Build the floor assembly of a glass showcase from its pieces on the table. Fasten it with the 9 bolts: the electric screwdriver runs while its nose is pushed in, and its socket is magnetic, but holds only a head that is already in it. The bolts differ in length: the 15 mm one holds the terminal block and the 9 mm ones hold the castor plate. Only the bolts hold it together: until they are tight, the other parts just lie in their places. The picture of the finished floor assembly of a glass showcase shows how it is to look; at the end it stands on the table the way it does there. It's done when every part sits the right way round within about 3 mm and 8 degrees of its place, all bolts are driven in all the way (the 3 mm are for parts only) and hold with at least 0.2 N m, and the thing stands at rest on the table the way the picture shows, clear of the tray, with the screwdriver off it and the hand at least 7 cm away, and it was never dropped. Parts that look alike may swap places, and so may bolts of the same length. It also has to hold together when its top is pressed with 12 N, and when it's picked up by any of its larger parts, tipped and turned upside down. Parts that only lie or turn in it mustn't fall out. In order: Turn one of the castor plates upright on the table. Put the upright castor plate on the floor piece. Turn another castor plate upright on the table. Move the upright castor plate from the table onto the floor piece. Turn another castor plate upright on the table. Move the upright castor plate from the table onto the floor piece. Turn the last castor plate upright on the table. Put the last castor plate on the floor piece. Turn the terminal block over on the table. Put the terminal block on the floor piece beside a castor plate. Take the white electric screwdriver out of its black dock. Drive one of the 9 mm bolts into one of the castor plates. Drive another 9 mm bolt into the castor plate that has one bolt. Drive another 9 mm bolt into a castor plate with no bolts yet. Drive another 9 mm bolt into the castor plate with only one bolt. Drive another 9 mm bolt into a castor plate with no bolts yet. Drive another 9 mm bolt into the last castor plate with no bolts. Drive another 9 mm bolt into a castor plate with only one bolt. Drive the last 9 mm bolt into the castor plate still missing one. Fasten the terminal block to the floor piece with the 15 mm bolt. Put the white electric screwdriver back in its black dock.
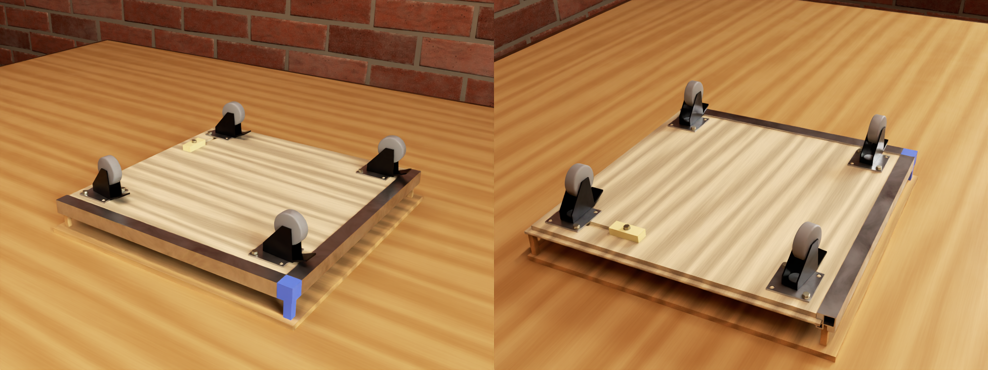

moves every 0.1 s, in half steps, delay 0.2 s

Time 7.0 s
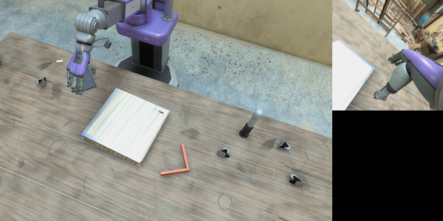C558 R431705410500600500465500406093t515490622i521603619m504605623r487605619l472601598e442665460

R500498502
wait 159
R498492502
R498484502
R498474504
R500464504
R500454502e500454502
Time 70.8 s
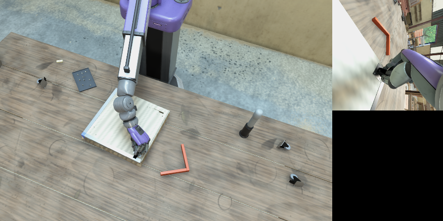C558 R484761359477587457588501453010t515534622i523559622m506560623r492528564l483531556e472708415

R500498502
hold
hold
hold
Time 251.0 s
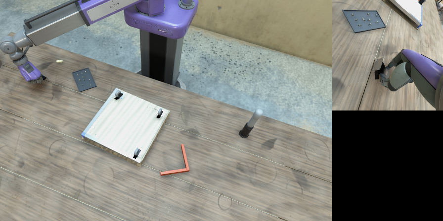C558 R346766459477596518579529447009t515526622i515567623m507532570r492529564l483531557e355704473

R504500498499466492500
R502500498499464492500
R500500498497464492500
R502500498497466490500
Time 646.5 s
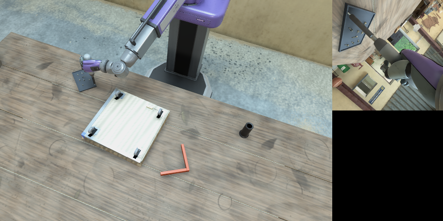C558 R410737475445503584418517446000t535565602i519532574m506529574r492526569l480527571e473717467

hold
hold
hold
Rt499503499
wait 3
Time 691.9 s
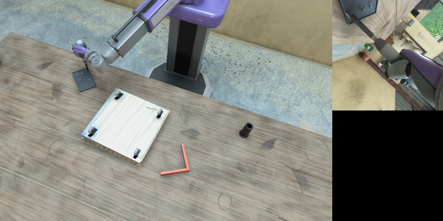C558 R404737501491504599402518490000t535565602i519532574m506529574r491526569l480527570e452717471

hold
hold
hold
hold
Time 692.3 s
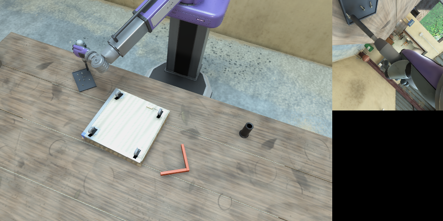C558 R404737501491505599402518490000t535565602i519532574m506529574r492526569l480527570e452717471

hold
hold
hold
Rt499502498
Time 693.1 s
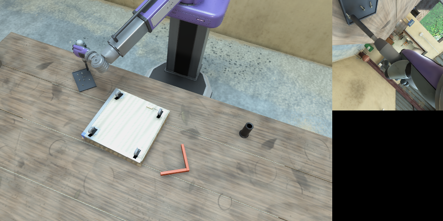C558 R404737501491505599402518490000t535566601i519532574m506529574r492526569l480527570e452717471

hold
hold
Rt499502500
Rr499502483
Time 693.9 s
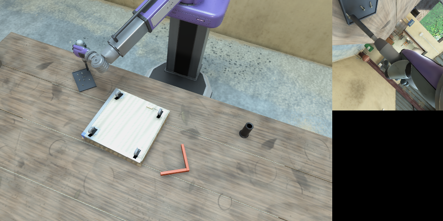C558 R404737501491505599402518490000t536565602i519532574m506529574r491526569l480527570e452717471

hold
hold
Rt498502498
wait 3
Rt499502499r500503484l503500480
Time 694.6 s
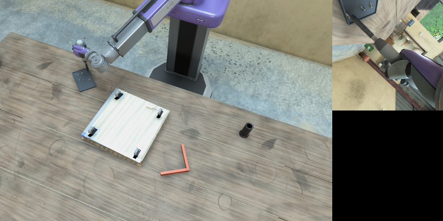C558 R404737501491505599402518490000t535565601i519532574m506529574r491526569l480527570e452717471

hold
hold
hold
hold
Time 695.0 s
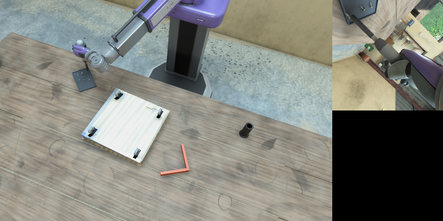C558 R404737501491505599402518490000t535565601i519532574m506529574r492526569l480527570e452717471

R502496500502502500500
R502492498
R500490496
R502490500t499502500
R504490504500500500500
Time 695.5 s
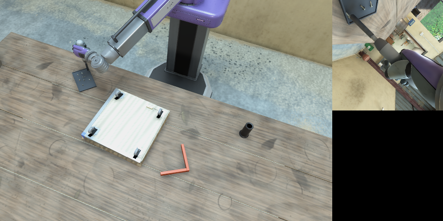C558 R404736500492504600402518491000t535565601i519532574m506529574r492526569l480527570e452717470

R507490507l502499480
hold
hold
hold
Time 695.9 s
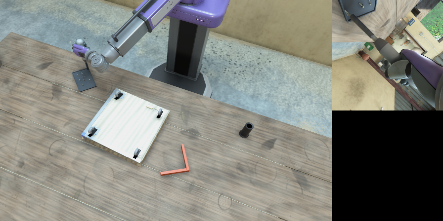C558 R405735501492503600402518491000t535565602i519532574m506529574r492526569l480527570e453716471

Rt499503498
hold
hold
hold
hold
hold
hold
Rt499502498
hold
hold
Rr499502483l503500480
hold
Rt499502499
hold
hold
Rl502499480
hold
hold
hold
hold
Rt499502500
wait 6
Rt499503498
Rr500503484
hold
hold
Rt498502498
Rl503500480
hold
R502500502
R502504500t499502499
R500506500
R500506500l502499480
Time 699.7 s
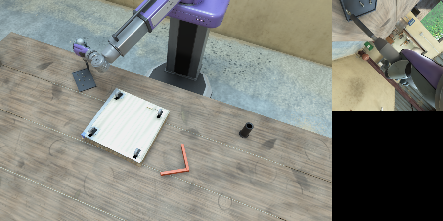C558 R405735501492503600402518491000t535566601i519532574m506529574r492526569l481527570e453717471

R500504502
hold
R500500502t499502500r499502483
hold
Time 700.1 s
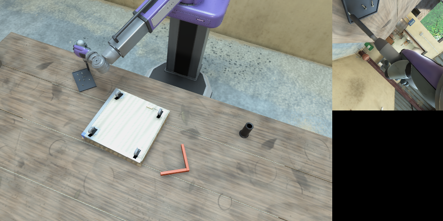C558 R405737501492503600402518491000t535566601i519532574m506529574r492526569l480527570e452718471

R502498500
hold
hold
hold
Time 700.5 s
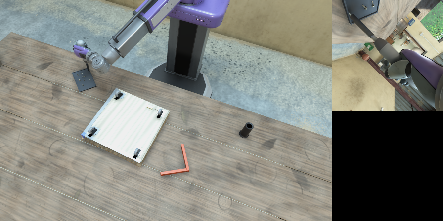C558 R405737501492503600402518491000t535565602i519532574m506529574r492526569l480527570e452718470

hold
R500498502t499502498
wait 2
R502500500
Rt499502499
Rr499503484
hold
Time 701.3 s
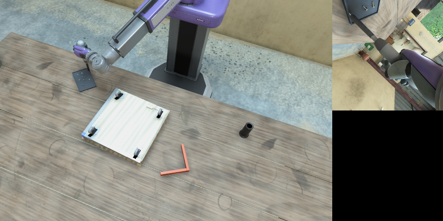C558 R405737501492503600402518491000t535565601i519532574m506529574r492526569l480527570e452718470

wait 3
R500498502
R500494502r500503484
R500488502
R500486502
R500486504498500500500
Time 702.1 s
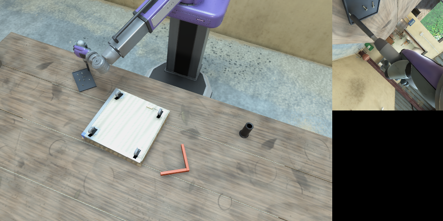C558 R405737501492503600402518491000t535565601i519532574m506529574r492526569l480527570e452717471

hold
Rt499502500
hold
hold
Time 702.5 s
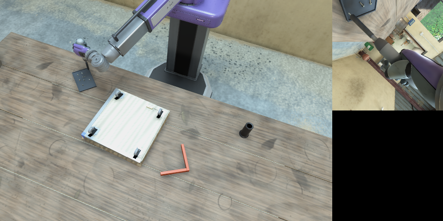C558 R405735501492503600402518491000t535565602i519532574m506529574r492526569l480527570e452716471

hold
hold
Rt499503498
hold
hold
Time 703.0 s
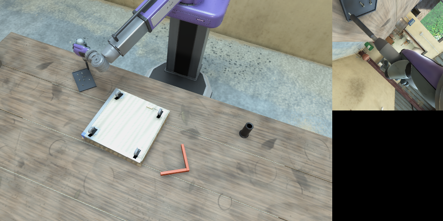C558 R405735501492503600402518491000t536565602i519532574m506529574r492526569l480527570e452716471

Rl503500480
Rr499502483
hold
Rt498503498
hold
Rl502499480
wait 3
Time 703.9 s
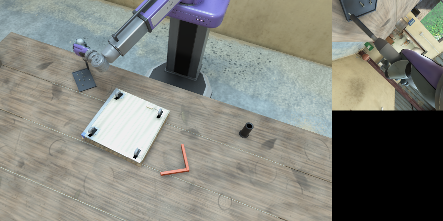C558 R405735501492503600402518491000t535565602i519532574m506529574r492526569l480527570e452716471

hold
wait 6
Rt499502499r500503484
hold
hold
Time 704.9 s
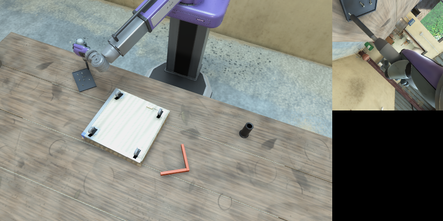C558 R405735501492503600402518491000t535565602i519532574m506529574r492526569l480527570e452716471

hold
hold
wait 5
Rr499502484
Rl503500480
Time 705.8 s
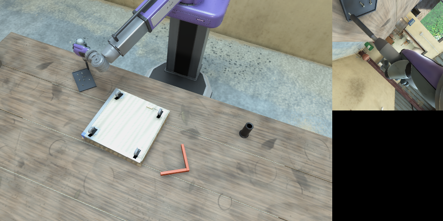C558 R405735501492503600402518491000t535565602i519532574m506529574r492526569l480527570e452716471

R498500504
R489504511
R487506513
R493506507l502499480
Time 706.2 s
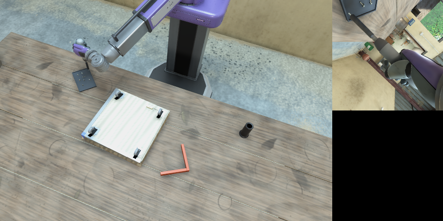C558 R404736502492503600402518491000t535565602i519532574m506529574r492526569l481527570e451717472

hold
R500502500
hold
hold
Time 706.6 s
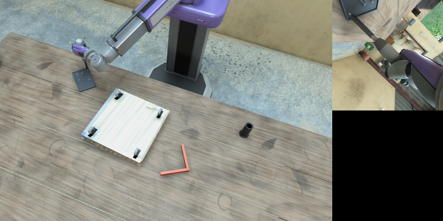C558 R403737503492503600402518491000t535565602i519532574m506529574r492526569l480527570e451718472

hold
hold
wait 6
R502500502
hold
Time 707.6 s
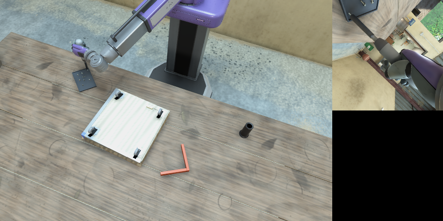C558 R403737503492503600402518491000t535565602i519532574m506529574r492526569l480527570e450718472

hold
R500498500498500500500l503500480
hold
hold
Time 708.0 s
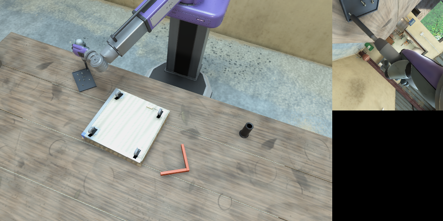C558 R403738503492504600402518491000t535565602i519532574m506529574r491526569l480527570e451718472

hold
hold
R502492502t499501499
R502486502l502499480
R500484502
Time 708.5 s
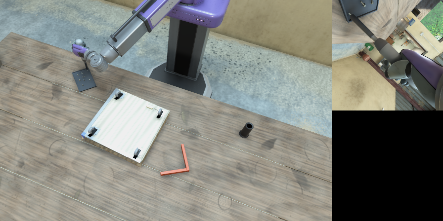C558 R403738503492504600402518491000t535565602i519532574m506529574r491526569l481527570e451718472

R500486502t499502499r500503484
hold
hold
hold
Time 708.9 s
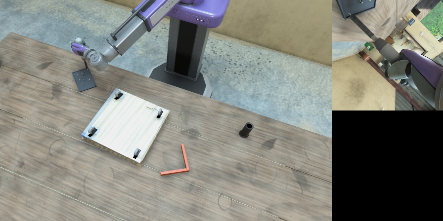C558 R403735503492504600402518491000t535565602i519532574m506529574r492526569l480527570e451716472

hold
hold
hold
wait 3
Rl503500480
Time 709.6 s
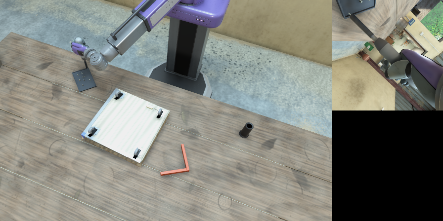C558 R403735503492504600402518491000t535565602i519532574m506529574r492526569l481527570e451716472

hold
hold
hold
Rt500503499
Rr499502483l502499480
hold
hold
hold
Rt498503498
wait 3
Rt499502499
hold
R502496500
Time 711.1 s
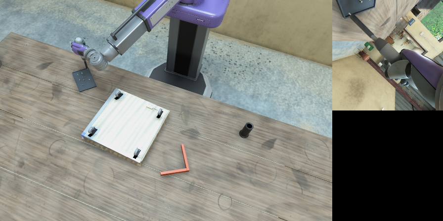C558 R403735503492504600402518491000t536566602i519532574m506529574r492526569l480527570e451716472

R502490500
R504484496
R515474483498496500500
R531468468500492500500
R548468456500488500500
